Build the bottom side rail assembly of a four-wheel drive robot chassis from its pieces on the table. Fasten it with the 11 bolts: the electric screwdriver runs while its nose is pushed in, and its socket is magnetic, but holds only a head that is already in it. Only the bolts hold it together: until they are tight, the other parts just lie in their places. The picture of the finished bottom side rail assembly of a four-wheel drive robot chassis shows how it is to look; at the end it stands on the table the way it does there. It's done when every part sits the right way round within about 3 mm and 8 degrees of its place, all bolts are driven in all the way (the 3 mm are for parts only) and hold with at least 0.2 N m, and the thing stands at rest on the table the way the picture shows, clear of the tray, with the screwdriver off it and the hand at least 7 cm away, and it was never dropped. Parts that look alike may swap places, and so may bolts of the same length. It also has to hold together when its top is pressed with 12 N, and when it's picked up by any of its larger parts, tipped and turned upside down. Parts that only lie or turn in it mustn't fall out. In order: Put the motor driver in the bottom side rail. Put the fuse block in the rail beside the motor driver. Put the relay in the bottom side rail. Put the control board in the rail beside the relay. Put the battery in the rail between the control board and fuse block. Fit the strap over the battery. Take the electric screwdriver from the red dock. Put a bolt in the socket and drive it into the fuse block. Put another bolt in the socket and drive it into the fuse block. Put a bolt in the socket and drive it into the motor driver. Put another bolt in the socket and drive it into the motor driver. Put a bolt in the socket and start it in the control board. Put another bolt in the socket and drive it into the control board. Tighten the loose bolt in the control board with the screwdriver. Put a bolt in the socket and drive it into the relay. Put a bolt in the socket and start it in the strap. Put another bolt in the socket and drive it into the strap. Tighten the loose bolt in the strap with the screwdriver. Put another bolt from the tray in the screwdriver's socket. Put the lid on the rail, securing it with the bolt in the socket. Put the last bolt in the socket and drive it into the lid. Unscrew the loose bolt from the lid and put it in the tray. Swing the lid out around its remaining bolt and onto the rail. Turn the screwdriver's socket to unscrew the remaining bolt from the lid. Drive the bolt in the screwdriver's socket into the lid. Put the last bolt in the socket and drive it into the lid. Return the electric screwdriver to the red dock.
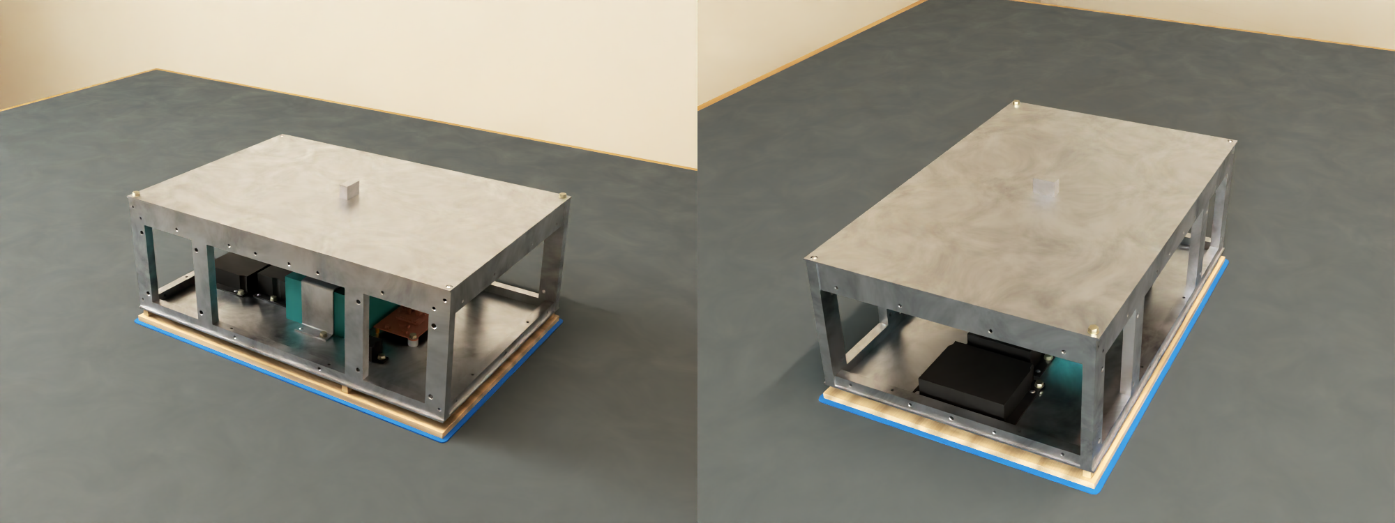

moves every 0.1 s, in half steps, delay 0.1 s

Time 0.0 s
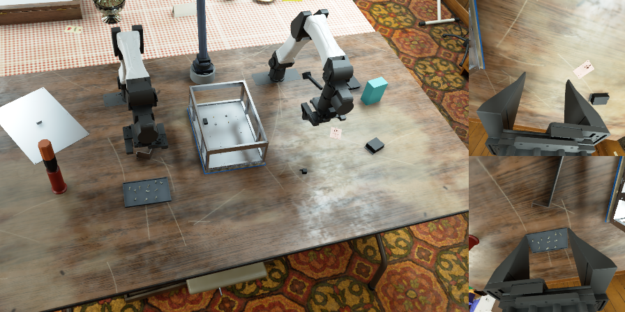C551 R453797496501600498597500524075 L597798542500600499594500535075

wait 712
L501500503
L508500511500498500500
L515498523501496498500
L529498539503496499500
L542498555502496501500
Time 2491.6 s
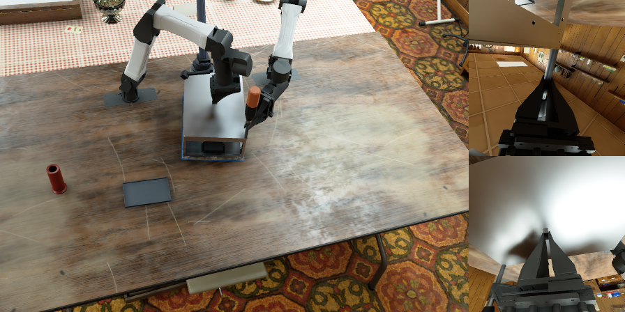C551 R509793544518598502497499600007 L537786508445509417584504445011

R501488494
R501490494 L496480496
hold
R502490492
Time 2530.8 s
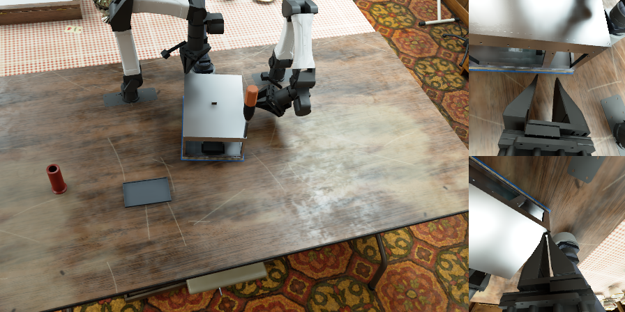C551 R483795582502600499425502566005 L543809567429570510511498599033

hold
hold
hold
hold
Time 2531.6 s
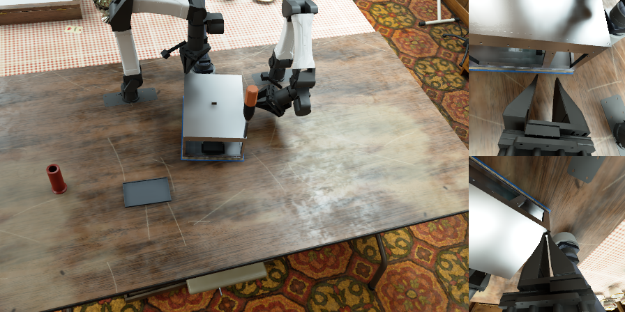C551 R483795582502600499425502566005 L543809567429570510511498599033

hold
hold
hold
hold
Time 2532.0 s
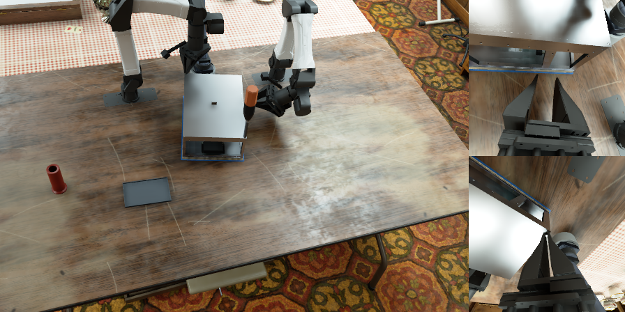C551 R483795582502600499425502566005 L543809567429570510511498599033

hold
hold
hold
hold
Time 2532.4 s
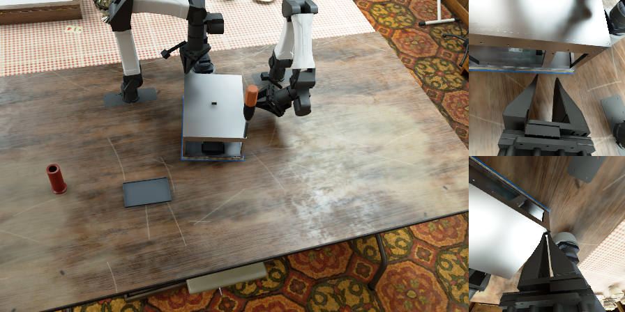C551 R483795582502600499425502566005 L543809567429570510511498599033

hold
hold
hold
hold
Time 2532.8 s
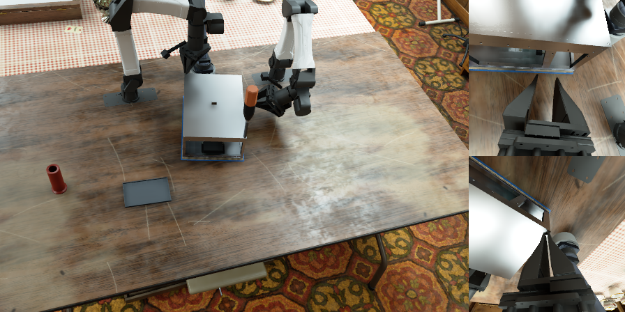C551 R483795582502600499425502566005 L543809567429570510511498599033

hold
hold
hold
hold
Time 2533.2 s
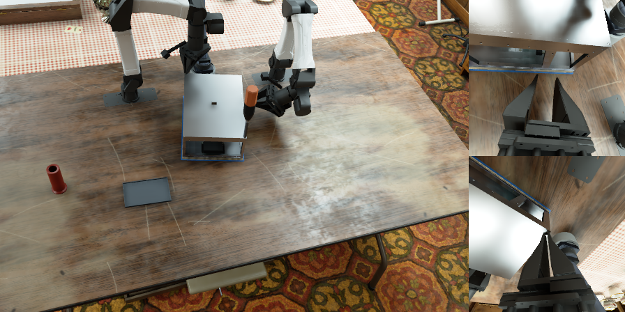C551 R483795582502600499425502566005 L543809567429570510511498599033

hold
hold
hold
hold
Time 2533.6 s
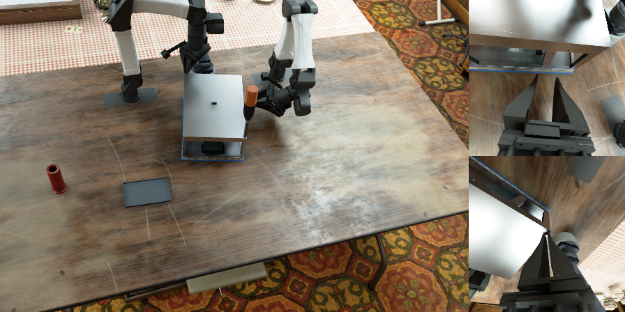C551 R483795582502600499425502566005 L543809567429570510511498599033

hold
hold
hold
hold
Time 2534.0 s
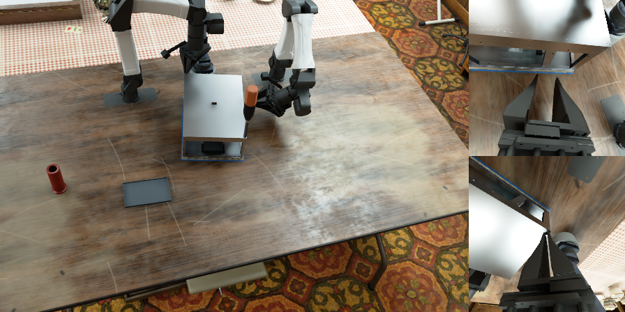C551 R483795582502600499425502566005 L543809567429570510511498599033

hold
hold
hold
hold
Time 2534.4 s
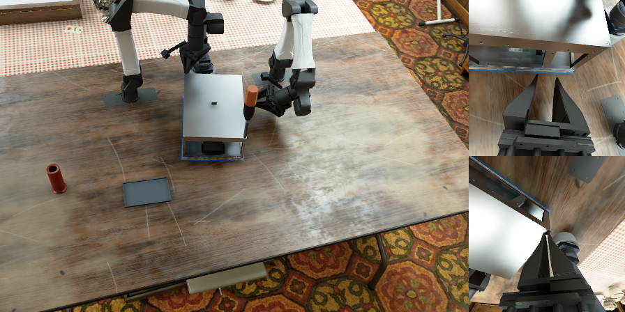C551 R483795582502600499425502566005 L543809567429570510511498599033

hold
hold
hold
hold
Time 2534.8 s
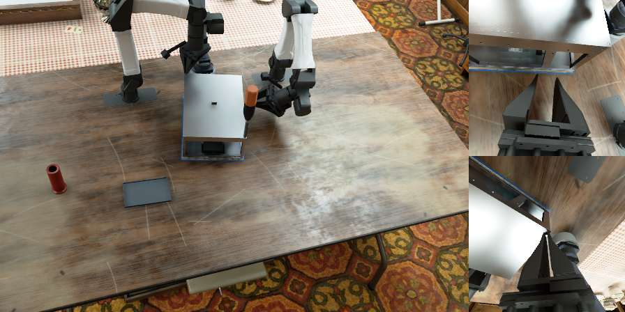C551 R483795582502600499425502566005 L543809567429570510511498599033

hold
R499500497497492501500
R499500497497478501500
R499500497500468500500
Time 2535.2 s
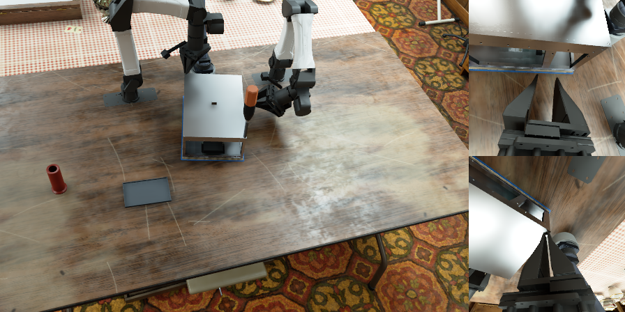C551 R483795582501600499424502565005 L543809567429570510511498599033

R499500497500464500500
R499500497500464500500
R500500496497466501500
R500500496497466501500
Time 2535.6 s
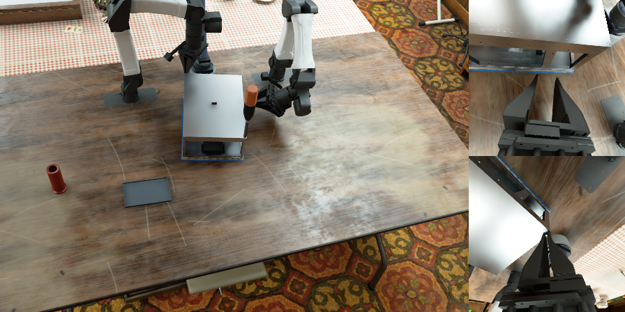C551 R483795582502600500412502547005 L543809567429570510511498599033

R499500497497464501500
R499500497498464499500
R500500496498464499500
R500500496497464501500
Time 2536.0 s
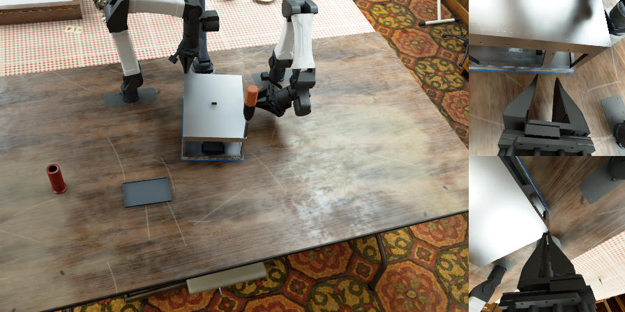C551 R482795582502600500403502526005 L543809567429570510511498599033

R500500496497464501500
R500500496497464501500
R500500496498464499500
R500500496498464499500
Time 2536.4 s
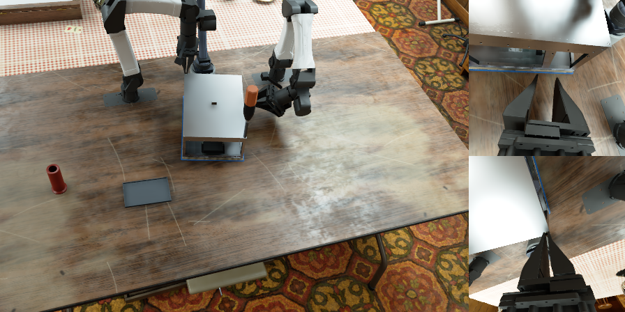C551 R482795582501600501400501503005 L543809567429570510511498599033

R500500496497472501500
hold
hold
hold
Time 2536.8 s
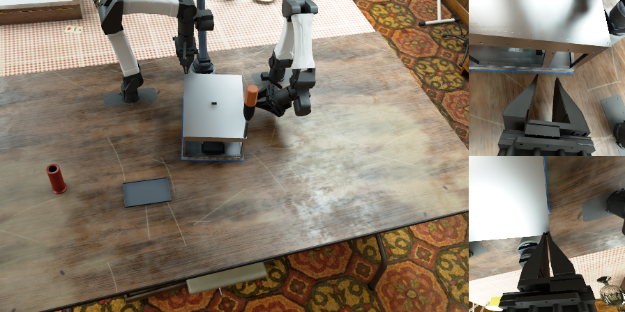C551 R482795582501600501401501485005 L543809567429570510511498599033

R500500500500500500514
R500500500500500500507
hold
hold
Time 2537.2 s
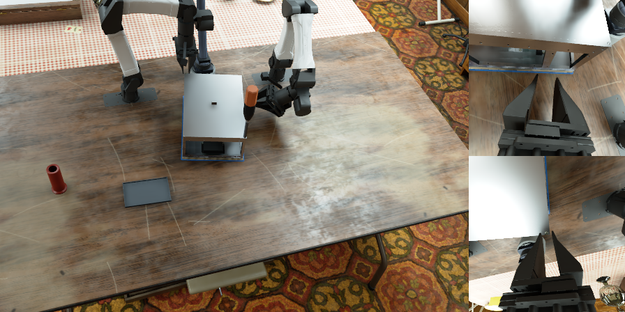C551 R482795582501600501401501485012 L543809567429570510511498599033

hold
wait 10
R501500498500516500500
R501500498498540499500
R500500500500500500500
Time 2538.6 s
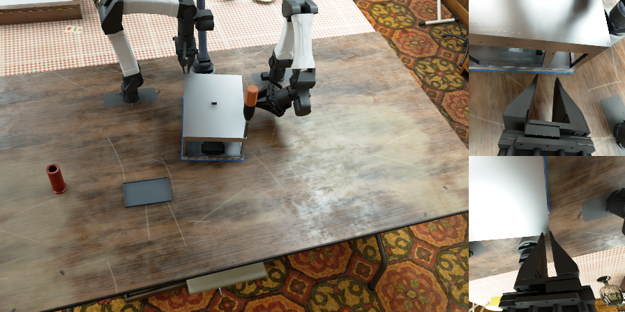C551 R482795582501600501401501488012 L543809567429570510511498599033

hold
hold
hold
hold
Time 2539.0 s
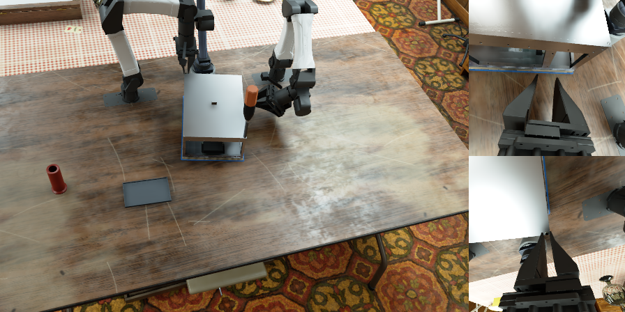C551 R482795582501600501401501488012 L543809567429570510511498599033

R500500500500500500520
R500500500500498500500
R500500500500494500500
R500500500500492500500
R500500500500490500500
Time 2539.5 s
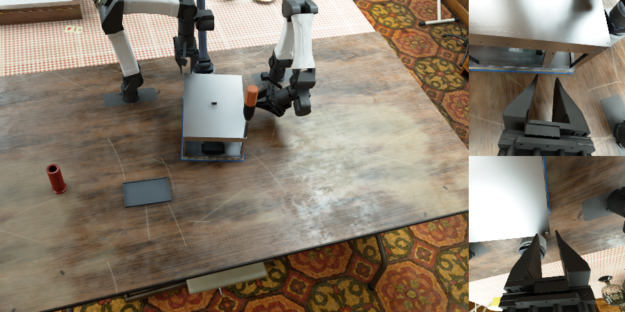C551 R482795582501600501401501487032 L543809567429570510511498599033

R500500500500490500500
R498500499500490500500
R498500499500490500500
R497500501500490500500
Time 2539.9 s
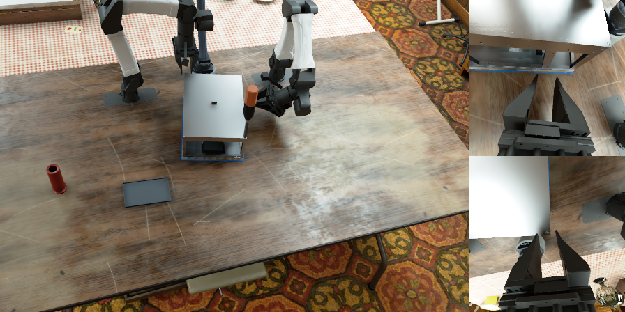C551 R483795582501600502402501481032 L543809567429570510511498599033

R497500501500490500500
hold
R500498500
R500498500499498502500
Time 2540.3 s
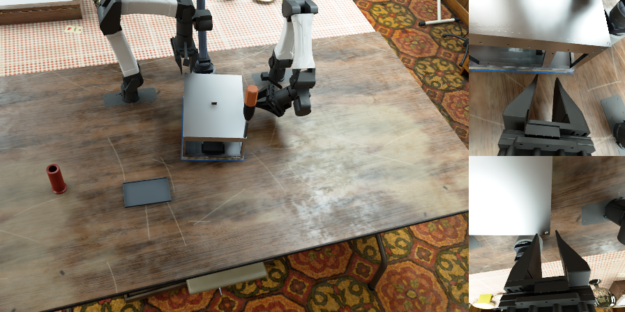C551 R482795582501600502403502475032 L543809567429570510511498599033

R500500500
R500500500500500500500
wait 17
R500500500500516500500
R500500500500538500500
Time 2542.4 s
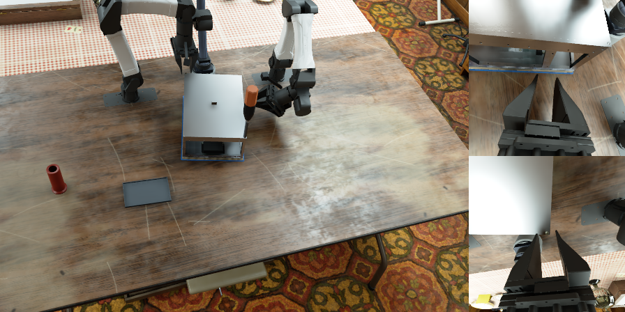C551 R482795582501600502403501475032 L543809567429570510511498599033

R500500500500556500500
R500500500498564499500
R501500498498566499500
R500500500500500500500
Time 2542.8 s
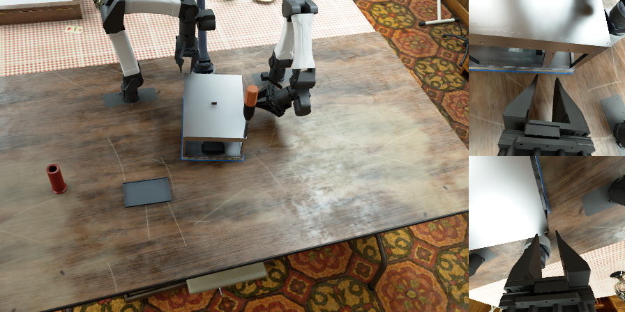C551 R482795582501600501400501505032 L543809567429570510511498599033

hold
hold
hold
hold
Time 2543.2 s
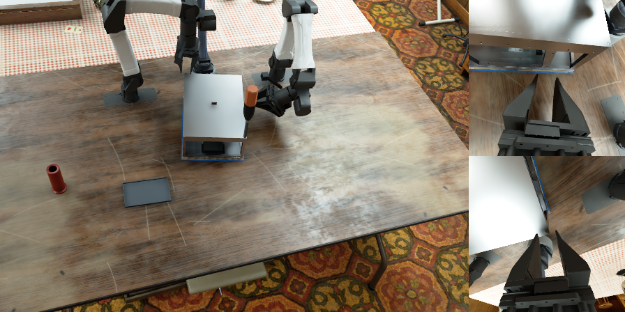C551 R482795582501600501400501506032 L543809567429570510511498599033

R500500500500500500520
R500500500500498500500
R500500500500494500500
R500500500500492500500
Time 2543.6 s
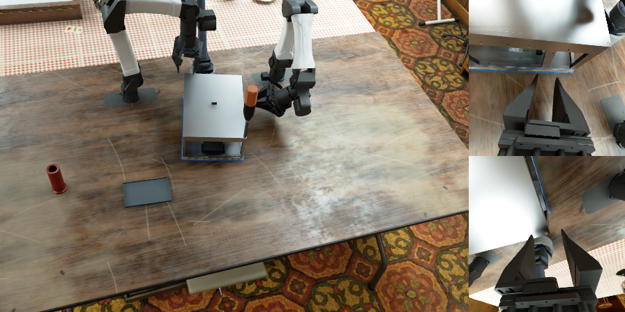C551 R482795582501600501400501506052 L543809567429570510511498599033

R500500500500490500500
R500500500500490500500
R500500500500490500500
R500500500500490500500
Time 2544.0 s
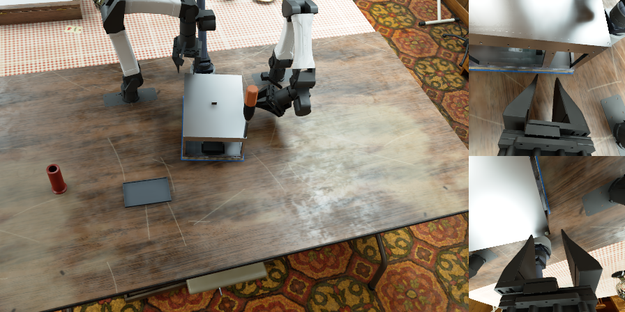C551 R482795582501600501400501501052 L543809567429570510511498599033

R500500500500490500500
R500500500500490500500
R500500500500492500500
hold
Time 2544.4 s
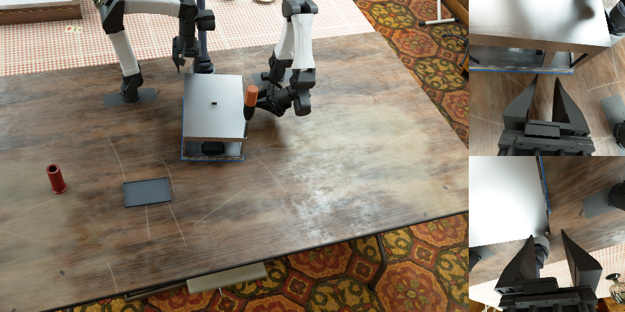C551 R483795582502600501400502494052 L543809567429570510511498599033

R497500501
hold
R500500500
hold
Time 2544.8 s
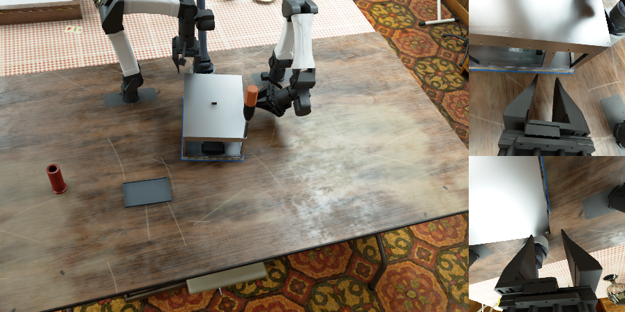C551 R483795582502600501400502492052 L543809567429570510511498599033

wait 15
R500500500500500500500
R500500500500516500500
R500500500500540500500
R500500500500500500500
hold
hold
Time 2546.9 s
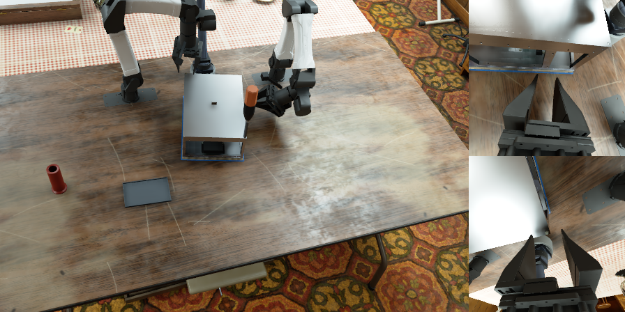C551 R482795582502600501400502505052 L543809567429570510511498599033

hold
hold
R500500500500500500523
R500500500500498500500
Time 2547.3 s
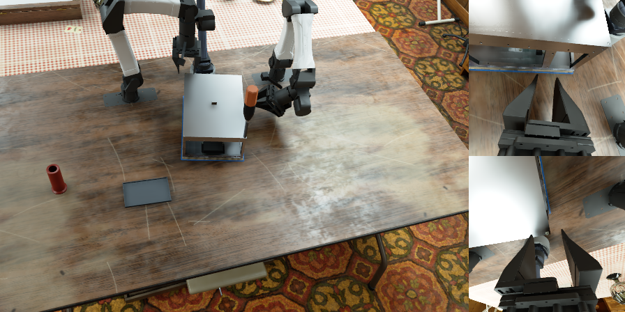C551 R483795582502600501400502495052 L543809567429570510511498599033

R500500500500494500500
R500500500500492500500
R499500502500490500500
R499500502500490500500
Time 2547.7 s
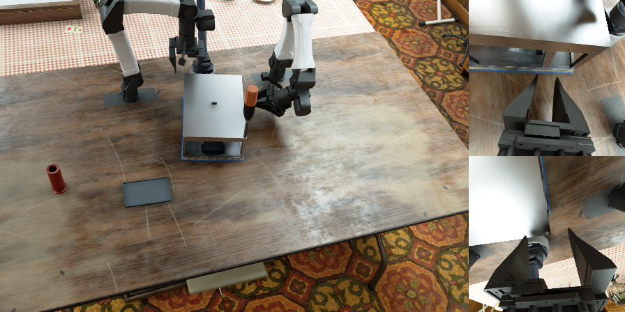C551 R483795582502600501400502493075 L543809567429570510511498599033

R499500502500490500500
R500500500500490500500
R500500500500490500500
R498500499500490500500
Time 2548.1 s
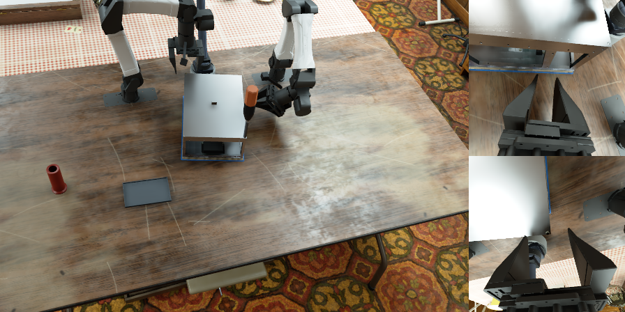C551 R483795582502600501401502486075 L543809567429570510511498599033

R498500499500492500500
hold
hold
hold
R500500500500500500500
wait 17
R500500500500514500500
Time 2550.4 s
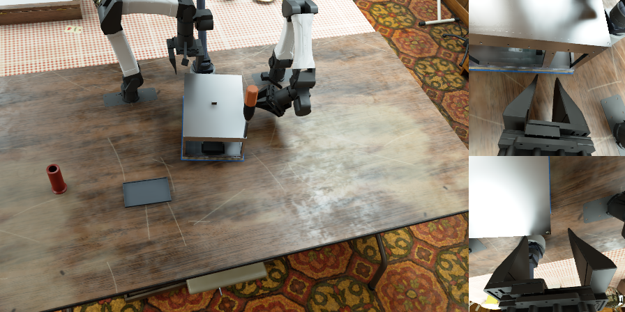C551 R483795582502600502402502482075 L543809567429570510511498599033

R498500499500538500500
R500500500500500500500
hold
hold
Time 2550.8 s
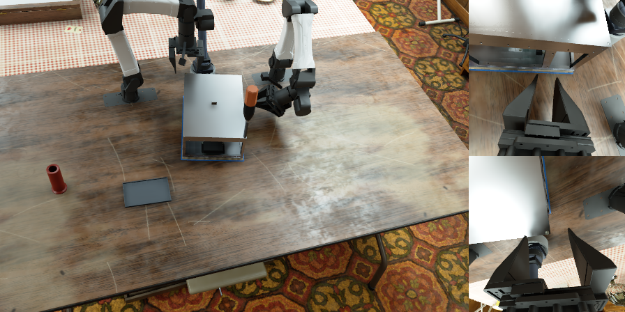C551 R483795582502600501401502487075 L543809567429570510511498599033

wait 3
R500500500500498500500
R500500500500494500500
R500500500500492500500
R500500500500490500500
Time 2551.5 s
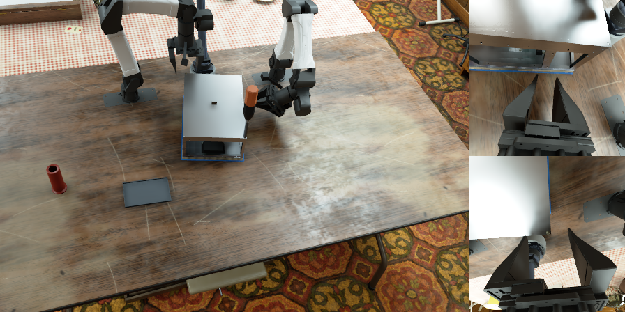C551 R483795582502600502401502483075 L543809567429570510511498599033

R500500500500490500500
R500500500500490500500
R497500501500490500500
R498500499500490500500
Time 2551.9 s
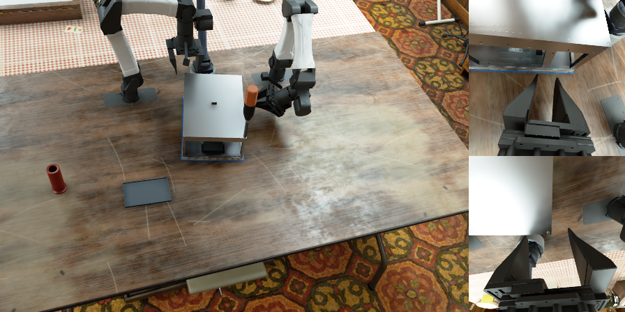C551 R483795583502600502403503477075 L543809567429570510511498599033

R498502499500490500500
hold
hold
hold
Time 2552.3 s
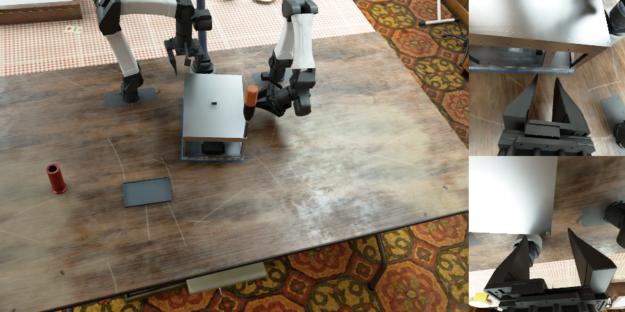C551 R483795582502600502404503472075 L543809567429570510511498599033

hold
R500500500
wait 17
R500496500
R498492499
R498488499
R497486501
R497486501
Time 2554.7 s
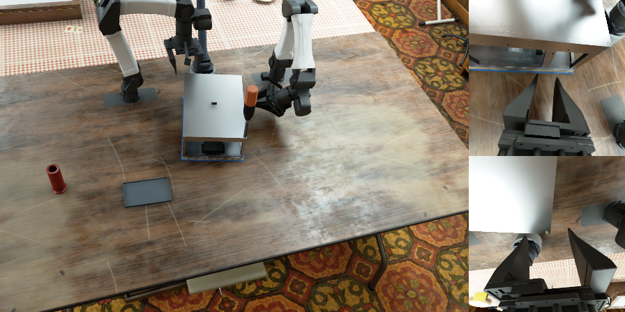C551 R482794582502600502404502471075 L543809567429570510511498599033

R498488499
R500490500
hold
hold
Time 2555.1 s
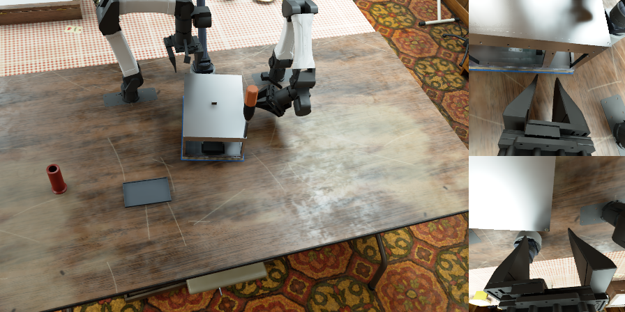C551 R482792582502600502404503471075 L543809567429570510511498599033

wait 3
R498500499
R498500499499500502500
R500500500497500501500
hold
R500500500497500501500
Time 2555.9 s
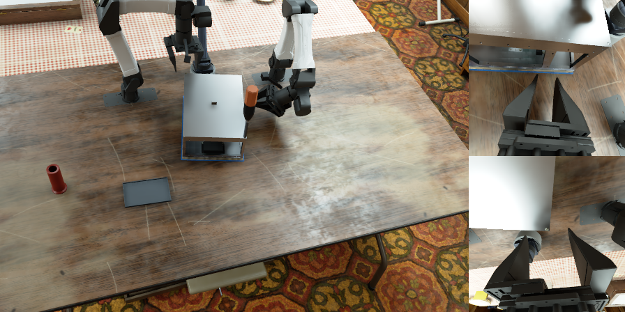C551 R482791582502600501404502471075 L543809567429570510511498599033

hold
hold
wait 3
R501498498500516500500
R501498498500540500500
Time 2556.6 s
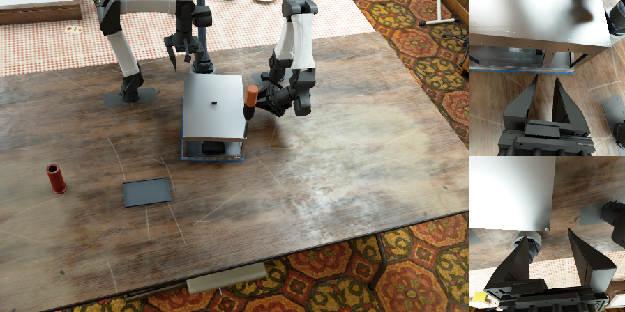C551 R482791582502600501404502471075 L543809567429570510511498599033

R498500499499558502500
R498500499500564500500
R500500500498566499500
R500500500498566499500
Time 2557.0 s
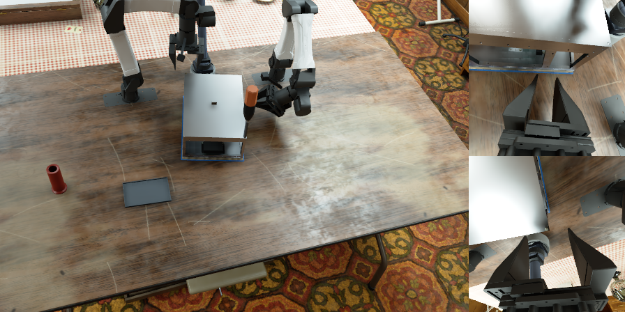C551 R482791582501600500400501502075 L543809567429570510511498599033

R500500500500566500500
R501500498500566500500
R501500498500566500500
R501500498500566500500
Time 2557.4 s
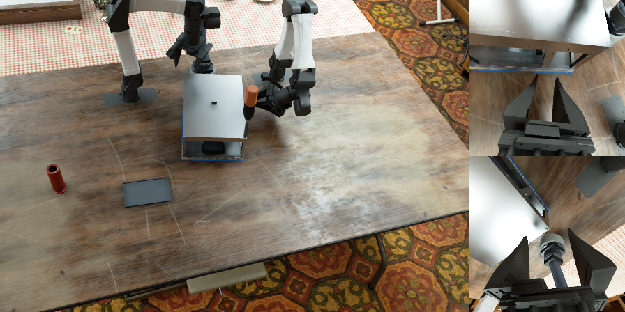C551 R482791582501600499411502545075 L543809567429570510511498599033

R501500498498568499500
R503500499498566499500
R502500501500566500500
R502500501500566500500
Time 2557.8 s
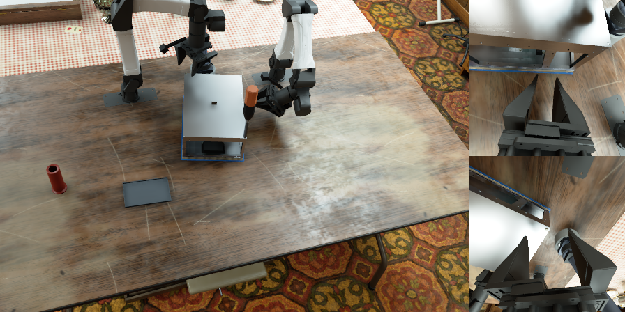C551 R482791581501600498438502578075 L543809567429570510511498599033

R503500499498568499500
R501500498498568499500
R500500500500566500500
R500500500500566500500
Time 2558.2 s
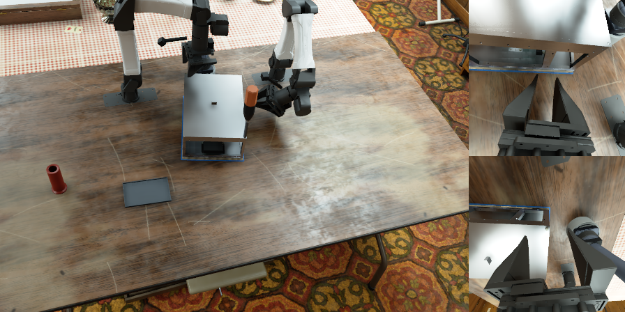C551 R482791581500600497477503597075 L543809567429570510511498599033

R500500500498566499500
R500500500498566499500
R500500500500568500500
R498500499500568500500
